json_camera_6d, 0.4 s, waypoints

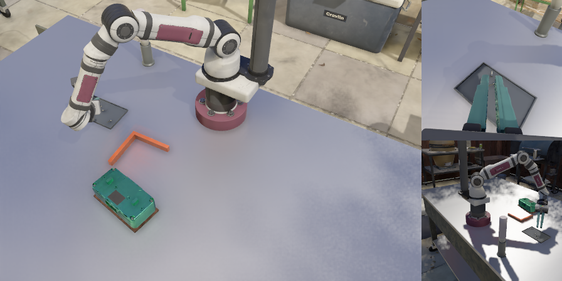R -374 -127 1245, -9 -27 96, 99 -9 7, 10. Camera 936, -1 -64 -77
{"arm": {"position": [-0.374, -0.127, 1.245], "rotation": [-0.065, -0.958, -0.278, 0.994, -0.088, 0.071], "gripper": 0.010}}

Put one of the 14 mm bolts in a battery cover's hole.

{"arm": {"position": [-0.377, -0.130, 1.306], "rotation": [-0.075, -0.951, -0.299, 0.992, -0.102, 0.075], "gripper": 0.010}}
